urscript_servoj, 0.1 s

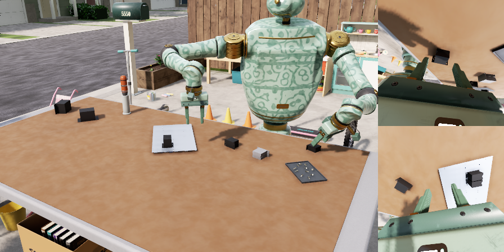R joints 78 81 -74 112 117 -103 -124, 422 -421 132, 0 0 -100, 13 -99 0, 50. L joints 55 20 -46 80 131 -138 -44, 454 99 51, -46 -33 -83, 59 -81 0, 60. Torso joints 270. Base. Camera 1806 -358 662, -93 -6 -37, -5 100 -3
servoj([1.3656, 1.4064, -1.2990, 1.9534, 2.0364, -1.7992, -2.1645]) # right
rq_move(140) # right
servoj([0.9584, 0.3473, -0.7976, 1.3929, 2.2795, -2.4149, -0.7744]) # left
rq_move(116) # left
set_torso([0.270])
set_base([0.000, 0.000, 0.0000])

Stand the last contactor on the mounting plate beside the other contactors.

servoj([1.3658, 1.4065, -1.2990, 1.9542, 2.0363, -1.7995, -2.1637]) # right
servoj([0.8917, 0.3311, -0.7894, 1.4638, 2.1407, -2.3785, -0.7783]) # left
set_base([0.000, 0.000, -0.0005])
